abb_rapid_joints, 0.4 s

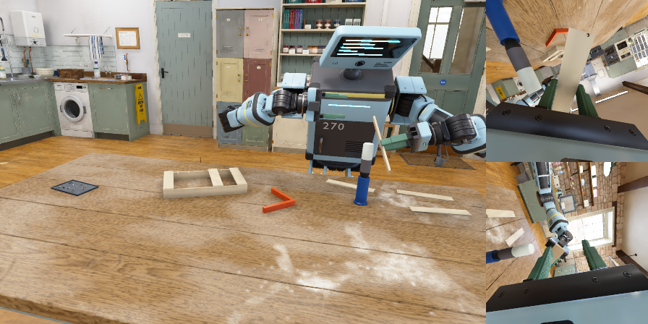R joints 97 49 -55 114 141 -37 36, 470 -44 340, -1 100 -1, 0 1 100, 56. L joints 96 41 -54 89 126 -61 85, 572 89 239, 1 -95 -32, 78 -19 59, 36. Torso joints 347. Base. Camera 1631 -119 491, -93 -22 -31, -23 97 2
T_ROB_R: MoveAbsJ [97.3,48.8,-55.5,114.5,141.1,-36.8,36.5], vmax, fine, tool0;
T_ROB_R: g_MoveTo 56.2;
T_ROB_L: MoveAbsJ [96.1,41.0,-53.9,89.5,126.2,-61.3,84.9], vmax, fine, tool0;
T_ROB_L: g_MoveTo 36.2;
Set_torso [346.8];
Set_base [0.0,0.0,0.0];

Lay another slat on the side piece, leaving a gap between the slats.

T_ROB_R: MoveAbsJ [97.2,48.8,-55.5,114.5,141.0,-36.8,36.4], vmax, fine, tool0;
T_ROB_L: MoveAbsJ [91.6,39.0,-46.9,98.8,125.8,-53.8,65.6], vmax, fine, tool0;
T_ROB_L: g_MoveTo 26.2;
Set_base [0.0,-0.1,0.0];
